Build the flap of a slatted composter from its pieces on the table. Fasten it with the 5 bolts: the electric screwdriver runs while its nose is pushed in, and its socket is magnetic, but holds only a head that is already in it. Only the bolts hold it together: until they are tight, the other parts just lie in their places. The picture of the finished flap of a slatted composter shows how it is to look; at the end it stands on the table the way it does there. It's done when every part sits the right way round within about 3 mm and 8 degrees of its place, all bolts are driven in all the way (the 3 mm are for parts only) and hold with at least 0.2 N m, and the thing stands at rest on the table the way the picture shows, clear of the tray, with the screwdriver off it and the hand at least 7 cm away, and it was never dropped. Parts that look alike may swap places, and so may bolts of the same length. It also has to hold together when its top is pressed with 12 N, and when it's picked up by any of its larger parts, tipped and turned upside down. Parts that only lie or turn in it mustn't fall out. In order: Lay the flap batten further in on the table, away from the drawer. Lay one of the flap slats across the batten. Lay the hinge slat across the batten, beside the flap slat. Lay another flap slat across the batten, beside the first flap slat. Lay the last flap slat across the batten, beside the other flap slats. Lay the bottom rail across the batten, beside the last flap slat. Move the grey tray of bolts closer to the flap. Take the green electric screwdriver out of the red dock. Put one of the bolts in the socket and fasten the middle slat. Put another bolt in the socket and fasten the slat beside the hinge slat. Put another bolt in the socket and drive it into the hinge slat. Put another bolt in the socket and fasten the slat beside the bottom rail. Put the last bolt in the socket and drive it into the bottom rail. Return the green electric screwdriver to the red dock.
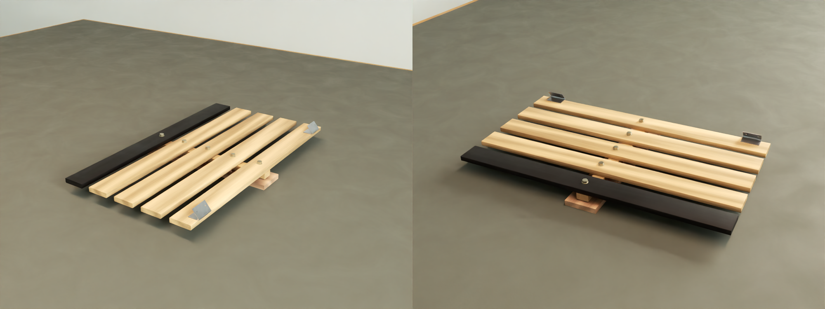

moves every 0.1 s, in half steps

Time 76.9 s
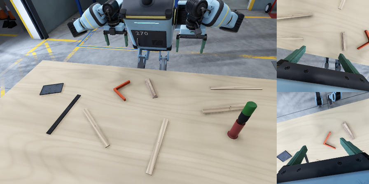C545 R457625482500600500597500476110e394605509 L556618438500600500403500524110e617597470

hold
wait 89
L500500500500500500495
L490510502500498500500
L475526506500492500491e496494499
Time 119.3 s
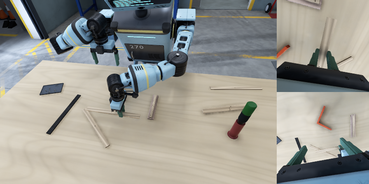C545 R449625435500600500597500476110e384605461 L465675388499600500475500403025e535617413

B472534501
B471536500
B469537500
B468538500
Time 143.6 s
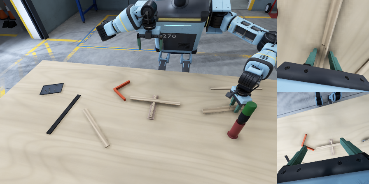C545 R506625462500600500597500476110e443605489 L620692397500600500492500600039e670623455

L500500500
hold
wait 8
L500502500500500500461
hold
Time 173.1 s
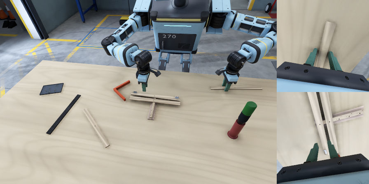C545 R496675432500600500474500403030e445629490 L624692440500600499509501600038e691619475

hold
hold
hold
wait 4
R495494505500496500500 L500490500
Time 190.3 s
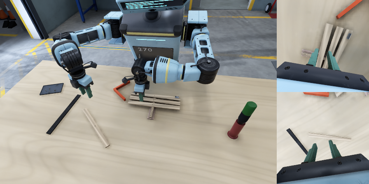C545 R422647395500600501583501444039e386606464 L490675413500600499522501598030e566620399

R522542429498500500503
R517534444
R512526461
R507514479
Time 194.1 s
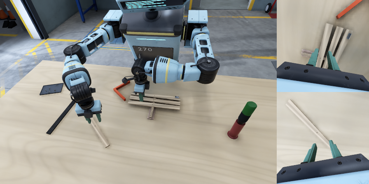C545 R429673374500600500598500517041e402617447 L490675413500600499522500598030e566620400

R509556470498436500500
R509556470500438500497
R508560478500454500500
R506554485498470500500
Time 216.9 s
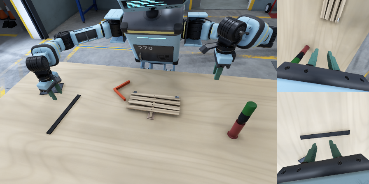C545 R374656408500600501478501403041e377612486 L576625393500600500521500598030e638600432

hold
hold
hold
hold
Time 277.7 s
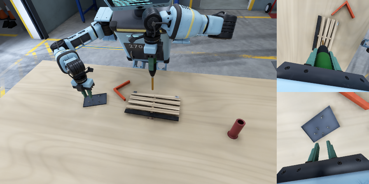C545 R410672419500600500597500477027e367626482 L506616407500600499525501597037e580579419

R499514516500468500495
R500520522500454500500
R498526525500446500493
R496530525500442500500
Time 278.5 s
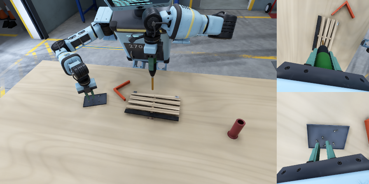C545 R410684428500600500592500539020e364630490 L506616407500600499525501597037e580579419

R500526502
R502514502
R502504502500500500500
R500500500
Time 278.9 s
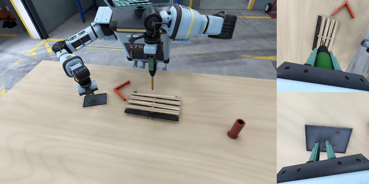C545 R410688428500600500591500541020e364631490 L506616407500600499525501597037e580579419

hold
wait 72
R500500500500500500496
R500500500500502500500
R500502500500504500497e500494498
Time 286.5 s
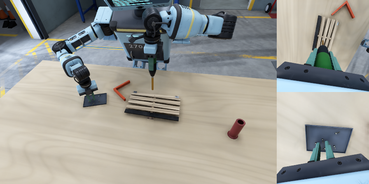C545 R410688428500600500592500540016e364631490 L506616407500600499525501597037e580579419

R500504500500506500500
R500504500500506500497
R500504500500506500500
R500504500500504500500
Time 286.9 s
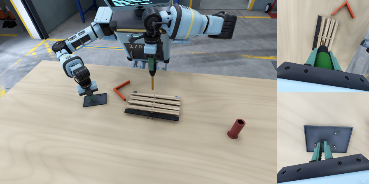C545 R410689428500600500593500536010e364631490 L506616407500600499525501597037e580579419

R500506500500504500500
R500508500
R500510500
R500510500500500500503
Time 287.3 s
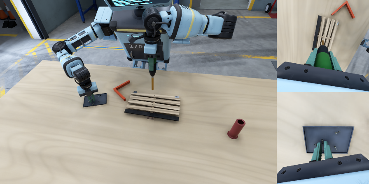C545 R410691428500600500594500534010e365632490 L506616407500600500525501597037e580579419

R500508500
R500508500500500500496
R500500500
hold
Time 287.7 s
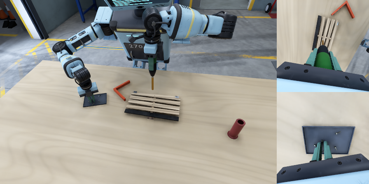C545 R410691428500600500594500534009e365632490 L506616408500600499525501597037e580579419

hold
hold
hold
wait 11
R500500500500500500491
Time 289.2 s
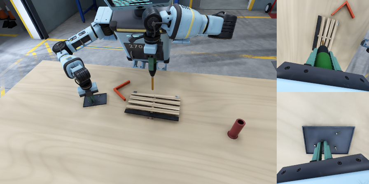C545 R410691428500600500594500534006e365632490 L506616407500600499525501597037e580579419

hold
hold
hold
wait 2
R500486500
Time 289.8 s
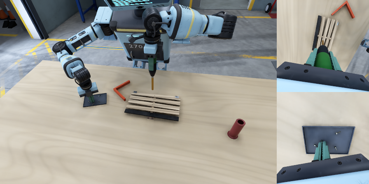C545 R410691428500600500594500534002e365632490 L506616407500600499525501597037e580579419

R500464502
R505450503506514501500
R515450504521534505500
R523460504534550506500
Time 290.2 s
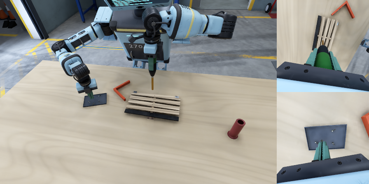C545 R411682428499600507597499523002e366629486 L505616408500600499525501597037e580579419

R527472505539556503500e533492442
R530482507538556500500e528482451
R532486507538556498500
R533490504537558492500
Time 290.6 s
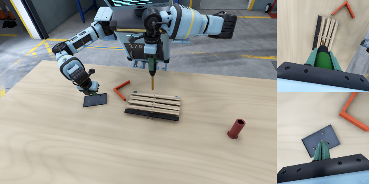C545 R417677430507594534598500481002e372627476 L506616407500600499525501597037e580579419

R537492504536558488500
R537490502534556484500 L500498500
R539488502531558480500
R538490500530558477500
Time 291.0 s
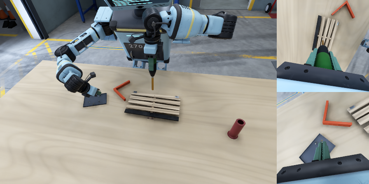C545 R426675430535580548581500441002e375631474 L506616407500600499525501597037e580579419

R536488496528558473500
R537486494524556472500 L489498504
R537486494521556470500 L466500512
R539486491517554467500 L440500518
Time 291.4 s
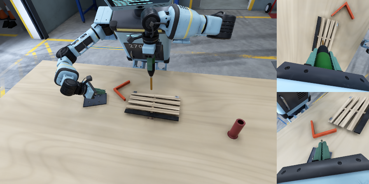C545 R434672429569561540550500413002e372637480 L503616408500600500525501597037e577579419

R537486490512554465500 L422500521
R538486487508552466500 L413502523e418486498
R538488485506552466500e480520560 L409502524
R542486483503550467500 L411502523
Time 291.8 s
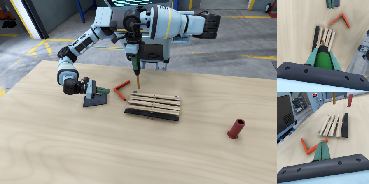C545 R442669426592538512513500401002e368643493 L484617413500600500525500597037e560576418

R545486480499548470500 L411502523
R551488479498542474500 L415506523
R559490480497532480500 L422510521
R560492482495522485500 L438512517e440502514
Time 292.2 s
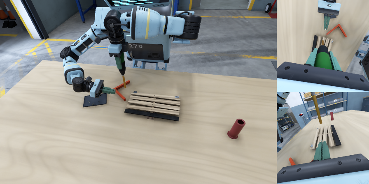C545 R453667422596520483482501402002e367649501 L466619418500600500525500597037e542577420

R548496486496514490500 L457512511
R529498491 L475506506
R513498496
R504500499500500500500 L498498500
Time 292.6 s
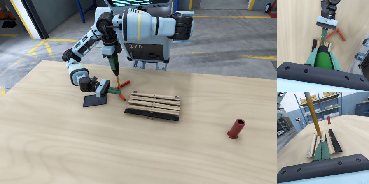C545 R460666419596515476476500403002e370652499 L459621420500600500525501597037e536577421

hold
hold
hold
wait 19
L500498500500492500500
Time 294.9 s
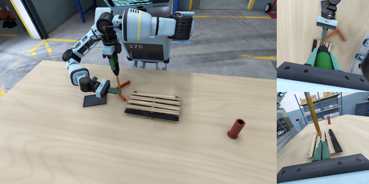C545 R460666419596515476476500403002e370652499 L459621419500600500525501597037e536577421

L500500500500476500500
L500500500500456500500
L502500500500440500500e501484508
L500500500500430500500
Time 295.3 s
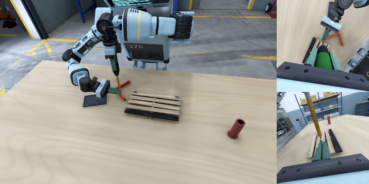C545 R460666419596515476476500403002e370652499 L460622419500600500495500600037e536576422

L500500500500428500500
L500500500500426500500e501482506
L500500500500426500500
L500498500500428500500
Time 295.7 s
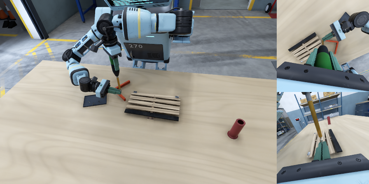C545 R460666419596515476476500403002e370652499 L460622419500600499444500583037e537573423

L502502500500432500500e502486510
L502498500500440500500
L500496500500456500500
L500496500500472500500
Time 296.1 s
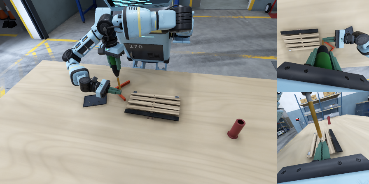C545 R460666419596515476476500403002e370652499 L460622419500600499414500551037e537570425

hold
L500498500500496500500
hold
hold
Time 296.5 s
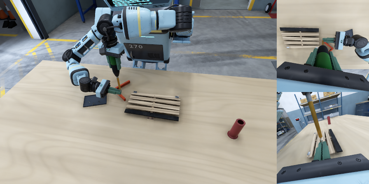C545 R460666419596515476476500403002e370652499 L460622419500600499411500546037e537570425

hold
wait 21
L500502502
L500508502
L502510502
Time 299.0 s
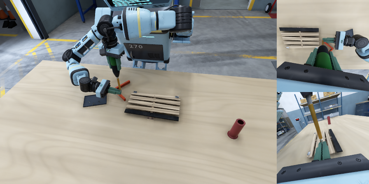C545 R460666419596515476476500403002e370652499 L460624419500600500411500546037e537571425

R500498500 L500510500
L500508500
L500504500
L500502500
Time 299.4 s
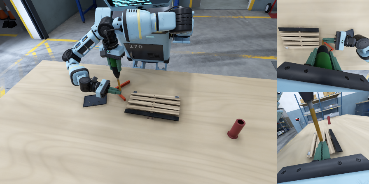C545 R460666419596515476476500403002e369652499 L460625419500600500411500546037e537571424

L498504500
L498506500
hold
L500504500500508500500
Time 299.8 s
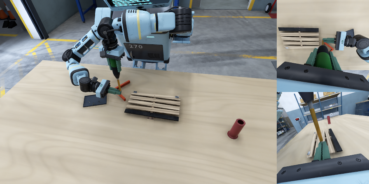C545 R460666419596516476476500403002e369652499 L460626419500600500411500546037e536572424

L500504500500518502500e502500498
L500504500500528502500
L500502500500530500500
L500502500500530500500
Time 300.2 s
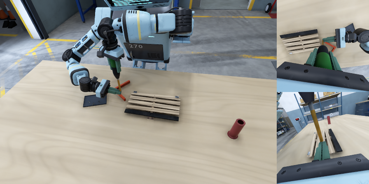C545 R460666419596516476476500403001e370652499 L460626419500600499422501562037e537572424

L500502500500530502500
L502502500500530502500
L500500500500530500500
L500502502500530500500e500504498
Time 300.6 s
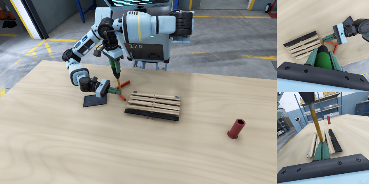C545 R460666419596516476476500403002e370652499 L460626419500600500438500578037e537574422

L498502502500530500500
L500500500500530500500
L500500500500530500500
L500502500500530502500
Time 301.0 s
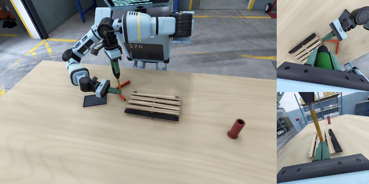C545 R460666419596516476476500403001e370652499 L460626419500600499457501590037e537575422

L500502500500530502500
L500500502500530500500e502502500
L498500502500530500500
L498500500500530500500
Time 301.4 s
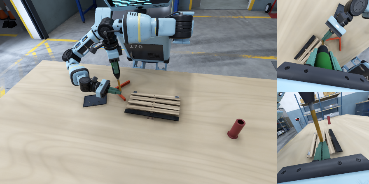C545 R460666419596516476476500403001e369652499 L460626419500600499478501598037e537577422

L498502500500530500500
L500502500500528502500
L500500502500528502500
L500500502500530502500e502502498
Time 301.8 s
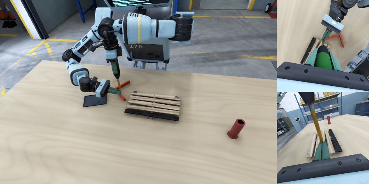C545 R460666419596516476476500403001e369652499 L460626419500600499500501600037e537578421

L500502500500530500500
L500502500500530500500
L500502500500530500500
L500500500500522500500
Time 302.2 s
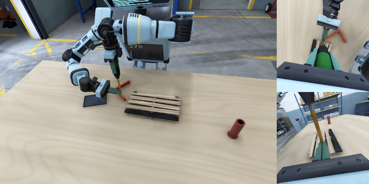C545 R460666419596516476476500403001e369652499 L460626419500600499522501597037e536579420

L500500500500510500500
hold
R500498500500500498500
hold
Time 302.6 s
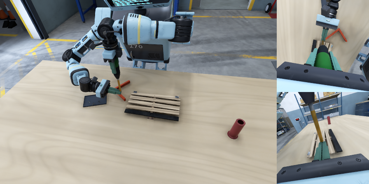C545 R460666419596515476476500403001e370652499 L460626419500600499524501597037e536580420

hold
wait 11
L500498498
L500498500
hold
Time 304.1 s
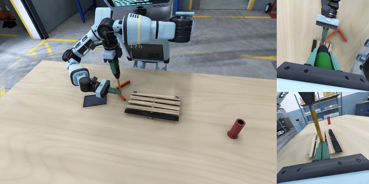C545 R460666419596515476476500403001e370652499 L460626419500600499524501597037e536580420

L500498502
L500498502
hold
L498498502
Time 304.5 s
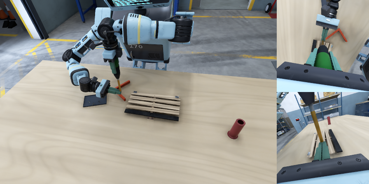C545 R460666419596515476476500403001e370652499 L460626419500600499524501597037e536580420

L498500500
hold
hold
L500498500500496502500
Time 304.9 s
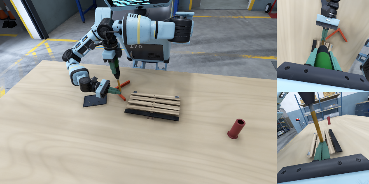C545 R460666419596515476476500403001e370652499 L459626419501600499524501597037e536580420

L502498502500484502500
L500498502500474502500
L500498500500472500500e503490504
L498498500502470500500
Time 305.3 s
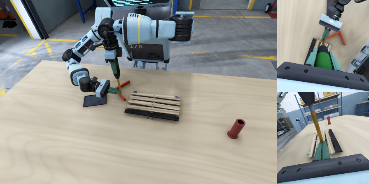C545 R460666419596515476476500403001e370652499 L460626419500600499506501600037e537579420

L500498500500470500500
L500498502500470502500
L500498500500470502500
L500498500502470500500e501492504
